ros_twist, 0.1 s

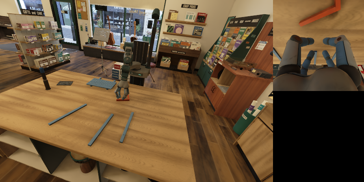R 741 46 88, 36 1 -93, 64 72 26, 46, tips 0 -32 157, 33 0 158, 0 33 157, -33 0 157. Base. Camera 1578 340 695, -84 -16 -51, -24 96 10

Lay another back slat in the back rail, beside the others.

twist: {linear: {x: 0.100, y: 0.197, z: -0.010}, angular: {x: 0.00, y: -0.16, z: 0.00}}
gripper: {position: 0.046}
thumb: {thumb_x: 0.000, thumb_y: 0.000, thumb_z: 0.000}
index: {index_x: 0.000, index_y: 0.000, index_z: 0.000}
middle: {middle_x: 0.000, middle_y: 0.000, middle_z: 0.000}
ring: {ring_x: 0.000, ring_y: 0.000, ring_z: 0.000}
cmd_vel: {linear: {x: 0.000, y: 0.000}, angular: {z: 0.00}}
